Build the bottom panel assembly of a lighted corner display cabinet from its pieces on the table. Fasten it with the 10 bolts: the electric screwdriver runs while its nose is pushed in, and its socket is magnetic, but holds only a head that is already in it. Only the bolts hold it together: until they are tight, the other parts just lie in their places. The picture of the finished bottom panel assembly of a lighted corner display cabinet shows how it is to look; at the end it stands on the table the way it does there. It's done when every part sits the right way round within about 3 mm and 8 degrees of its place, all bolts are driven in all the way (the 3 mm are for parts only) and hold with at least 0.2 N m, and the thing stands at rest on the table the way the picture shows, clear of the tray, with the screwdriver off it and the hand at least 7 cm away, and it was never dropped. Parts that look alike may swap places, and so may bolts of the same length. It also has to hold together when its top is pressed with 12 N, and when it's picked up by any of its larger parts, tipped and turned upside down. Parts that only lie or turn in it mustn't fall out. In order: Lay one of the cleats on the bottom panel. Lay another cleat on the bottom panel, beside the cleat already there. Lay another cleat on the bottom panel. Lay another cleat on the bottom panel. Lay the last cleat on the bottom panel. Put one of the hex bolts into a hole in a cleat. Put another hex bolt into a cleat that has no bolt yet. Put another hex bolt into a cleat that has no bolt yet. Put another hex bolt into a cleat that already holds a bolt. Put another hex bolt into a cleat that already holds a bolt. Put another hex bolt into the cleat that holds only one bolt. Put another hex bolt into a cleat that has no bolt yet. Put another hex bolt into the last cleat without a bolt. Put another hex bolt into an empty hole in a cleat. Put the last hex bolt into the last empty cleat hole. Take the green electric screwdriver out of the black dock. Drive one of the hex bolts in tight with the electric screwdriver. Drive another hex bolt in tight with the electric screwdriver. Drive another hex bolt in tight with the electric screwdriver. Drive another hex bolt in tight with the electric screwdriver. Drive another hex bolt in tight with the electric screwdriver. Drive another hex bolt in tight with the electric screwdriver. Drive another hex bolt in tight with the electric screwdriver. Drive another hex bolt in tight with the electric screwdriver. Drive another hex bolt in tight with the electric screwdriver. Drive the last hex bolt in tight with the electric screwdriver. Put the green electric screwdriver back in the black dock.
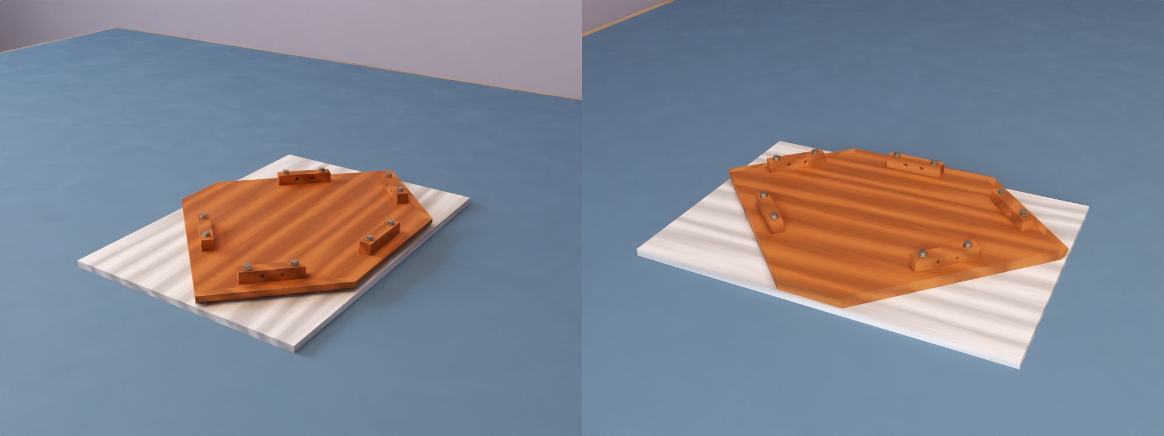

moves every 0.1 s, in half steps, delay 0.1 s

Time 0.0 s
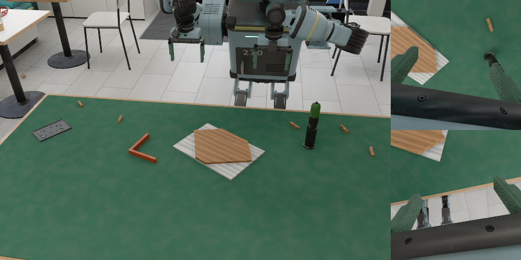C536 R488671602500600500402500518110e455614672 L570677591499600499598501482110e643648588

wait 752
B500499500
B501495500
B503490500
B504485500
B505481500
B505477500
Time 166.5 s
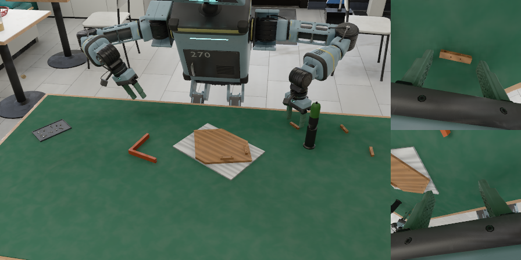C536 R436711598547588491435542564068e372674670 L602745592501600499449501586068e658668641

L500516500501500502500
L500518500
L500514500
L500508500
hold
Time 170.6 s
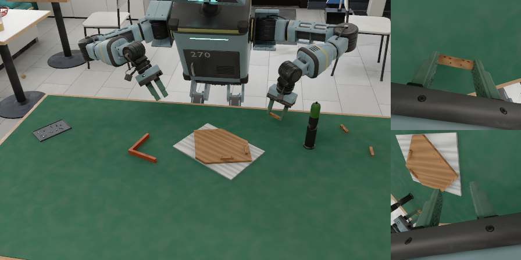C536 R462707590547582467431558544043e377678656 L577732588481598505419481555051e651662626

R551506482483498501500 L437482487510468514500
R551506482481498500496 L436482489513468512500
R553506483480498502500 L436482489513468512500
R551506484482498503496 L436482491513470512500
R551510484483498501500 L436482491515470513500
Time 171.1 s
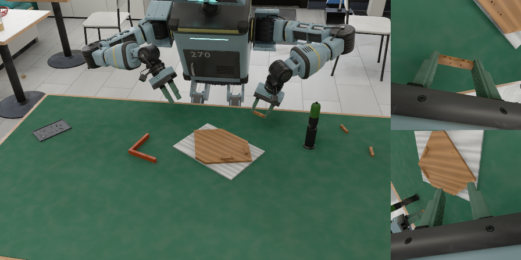C536 R476708585547576454429563532035e384683645 L559727585467594508409466525051e644660616

R549512484483498501497e529518465 L436484491515470513500
R546510485483498501500 L434486490515470511500
R544510486485498502500 L436488491517470512500
R534510492489498503500 L436490489517472512500
R521506494493500502500 L435490488517472512500
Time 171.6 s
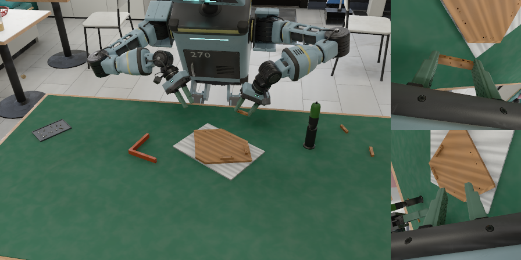C536 R490711581547569444428566521028e392689635 L541723582454588511411455493051e636659606

R511504497496500501500 L434490490520472510500
R502502499498500499503 L436490491522472511500e465498471
R500500500500500500503 L436490489522472511500
R499500502500500500496 L438492490520474510500
L438494491522474511500
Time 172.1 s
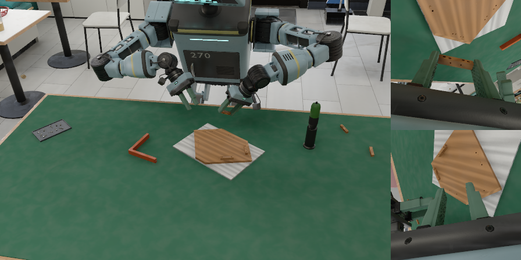C536 R493712580546567442427566518031e395691633 L523720580442581513422451461051e626659598

L436494491524474511500
L435494488524476509500
L438494485524476509500
L441496488522476509500
L448498492520480508500
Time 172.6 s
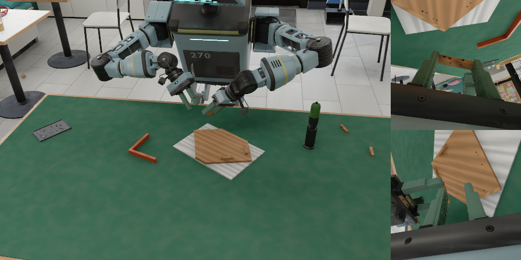C536 R493712580546567442427566518027e395691633 L506719577432571516439457433051e615662591

L459500496517486505500
L474502496511490503500
L487500496506494502500
L496500499
hold
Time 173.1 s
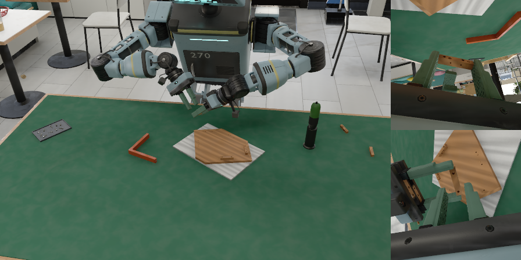C536 R493712580546567442427566518027e395691633 L496719575427566516450464421051e608664588

L500500500
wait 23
R501500498
R504504495
R507510492498500501500
R508516486
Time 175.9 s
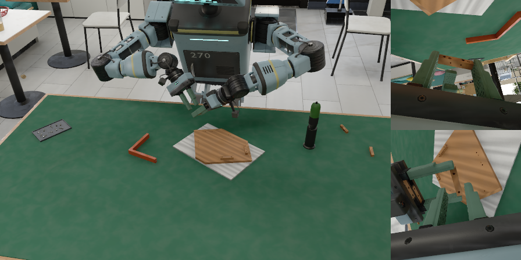C536 R493713579546567442427566518027e395691633 L496719575427566516450464421051e608664588

R510518482498500501500e512506495
R512518483
R510516486
R509512492 L500502500502500501500
R504504493 L500500500
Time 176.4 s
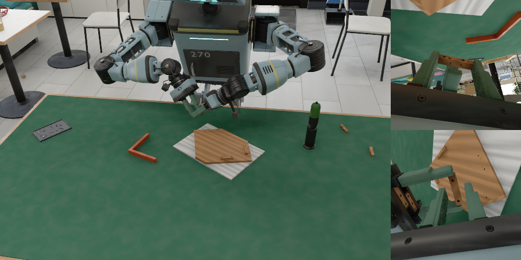C536 R496718575546566441426566517027e398694631 L496719575426566516450464421051e608664588

R501502496
hold
R500500500500500500473
hold
hold
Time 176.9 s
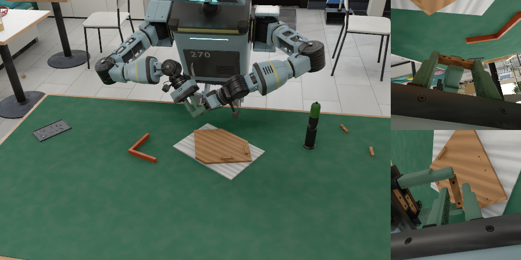C536 R496718575546566441426566517013e399694631 L496719575426566517451464421051e608664588

hold
hold
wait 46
L500500500500500500517
hold
hold
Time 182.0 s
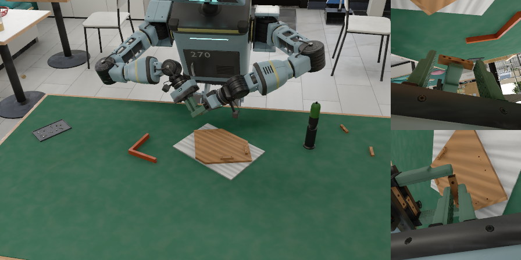C536 R496718575546566441426566517009e399694631 L496719575426566517451464421066e608664588

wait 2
L502496499
R502500501 L509492499
R504500501499496504500 L522482496
R508500502501492511500 L535472494
R515500500501488517500 L552468495501498496500
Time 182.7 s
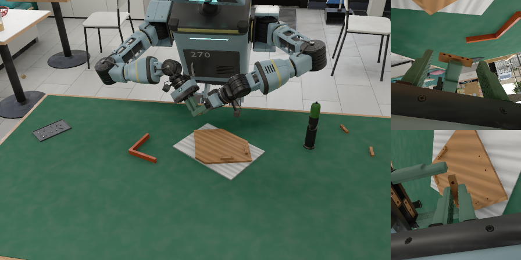C536 R497718575546567441426565516009e399694630 L498717575426566516451464421068e611663589

R523504499502484521500 L566466497504496493500
R528506498504482526500 L582470500506492487500
R530508497504480528500e543464457 L593476503507490483500
R532510497504476528500 L601482506508488481500
R532510497506476527500 L603484504508486481500
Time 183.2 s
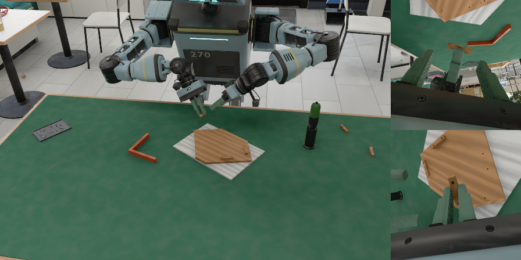C536 R502719575540576448413550506009e408687621 L515709574430570515452470417068e625657597

R532512497507476525500 L605488505508486480500e556482555
R530512497507474525500e547474468 L606492509508486480500
R528514498507474525500 L606494509508486480500
R530512499508474523500 L606496507508486480500
R530518499508474523500 L606504509508484480500
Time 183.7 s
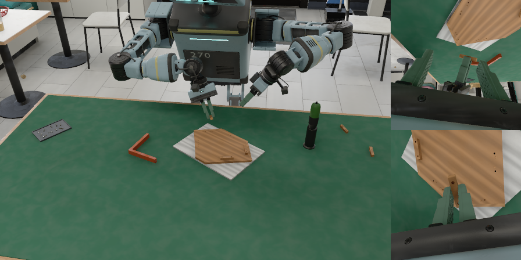C536 R512722574529588463404525484009e421680612 L547705576443581511461485409068e641654613

R530516497508474521500 L604506509506484481500
R530516497510472522500 L604510509506484481500
R530516497511472520500 L604514509504484480500
R530518497511472518500 L605520507504484480500
R530518497511472518500 L605524507504484480500
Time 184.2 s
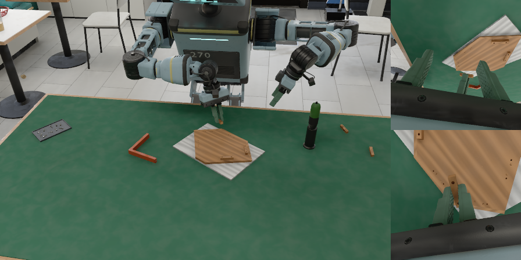C536 R520727573518596477408508460009e436676607 L575707578457590508474497403068e653659629

R530520497511470518500 L603526506504484480500
R530522497512470516500 L603528506502482480500
R528524498512472514500e563496498 L605532507502482480500
R528524498512472514500 L604534509501484482500e513524548
R523526499511476512500 L602536508501484484500
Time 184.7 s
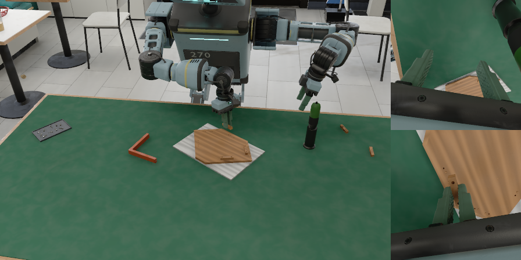C536 R528733572507599492422500437009e453676605 L604714580472596505491502400068e658666644

R517530499508484509500 L600538508501482484500
R511526497505490506500 L596536506499482483500
R504530499 L594542508499484483500e504520535
R502524501e503508503 L593546505499484483500
R500516500 L593550505499484483500e501516523
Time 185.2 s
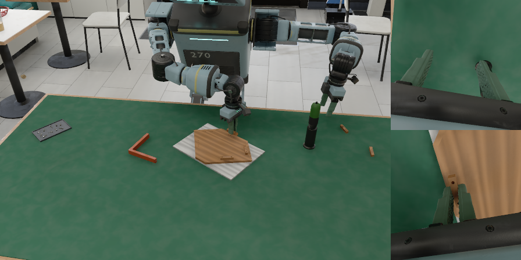C536 R532741572500600500432500427009e464679606 L631724583486599502507503400068e660672655

R500506500 L584552505498486485500
L572554505498488487500
R499496498 L552546501499490491500
L531546501500494494500
L513536500
